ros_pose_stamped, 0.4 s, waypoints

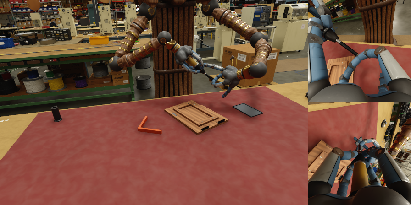R 512 2 243, 21 72 -66, 80 27 54, 24, tips 0 -21 177, 23 0 177, 1 22 177, -20 2 178. L 536 91 157, -77 -46 -43, -62 71 35, 0, tips 0 7 162, 130 0 170, 0 -7 162, -130 0 170. Base. Camera 1594 -454 589, -89 13 -44, 17 98 -5
right_pose: {position: {x: 0.5123, y: 0.0016, z: 0.2434}, orientation: {x: -0.454, y: -0.791, z: -0.399, w: 0.098}}
right_gripper: {position: 0.0237}
right_thumb: {thumb_x: 0.0000, thumb_y: -0.0211, thumb_z: 0.1773}
right_index: {index_x: 0.0227, index_y: 0.0003, index_z: 0.1774}
right_middle: {middle_x: 0.0008, middle_y: 0.0222, middle_z: 0.1773}
right_ring: {ring_x: -0.0204, ring_y: 0.0020, ring_z: 0.1776}
left_pose: {position: {x: 0.5356, y: 0.0908, z: 0.1569}, orientation: {x: 0.382, y: -0.755, z: 0.038, w: 0.531}}
left_gripper: {position: 0.0000}
left_thumb: {thumb_x: 0.0000, thumb_y: 0.0074, thumb_z: 0.1621}
left_index: {index_x: 0.1299, index_y: 0.0000, index_z: 0.1695}
left_middle: {middle_x: 0.0000, middle_y: -0.0074, middle_z: 0.1622}
left_ring: {ring_x: -0.1297, ring_y: 0.0002, ring_z: 0.1700}
base: {forward: 0.0000, left: 0.0000, turn_left: 0.000}

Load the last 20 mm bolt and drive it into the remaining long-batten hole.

right_pose: {position: {x: 0.5122, y: 0.0014, z: 0.2439}, orientation: {x: -0.456, y: -0.791, z: -0.395, w: 0.097}}
right_gripper: {position: 0.0089}
right_thumb: {thumb_x: -0.0010, thumb_y: 0.0049, thumb_z: 0.1603}
right_index: {index_x: -0.0122, index_y: 0.0001, index_z: 0.1544}
right_middle: {middle_x: 0.0017, middle_y: -0.0138, middle_z: 0.1523}
right_ring: {ring_x: 0.0146, ring_y: 0.0026, ring_z: 0.1537}
left_pose: {position: {x: 0.5350, y: 0.0882, z: 0.1558}, orientation: {x: 0.382, y: -0.754, z: 0.038, w: 0.533}}
left_thumb: {thumb_x: 0.0000, thumb_y: 0.0064, thumb_z: 0.1617}
left_index: {index_x: 0.1305, index_y: 0.0000, index_z: 0.1693}
left_middle: {middle_x: 0.0001, middle_y: -0.0049, middle_z: 0.1603}
left_ring: {ring_x: -0.1315, ring_y: 0.0002, ring_z: 0.1685}
base: {forward: -0.0001, left: 0.0004, turn_left: 0.000}
